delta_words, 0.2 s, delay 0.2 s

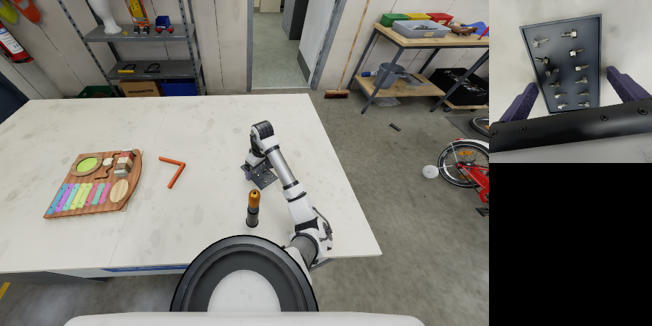R 58 646 465, -1 100 -1, -74 -1 -67, 108. Base. Head 0 52. Camera 663, 0 79 62, 100 0 0

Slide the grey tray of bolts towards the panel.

R right 1 up 16 near 1 ccw 17 B500500500 E500500
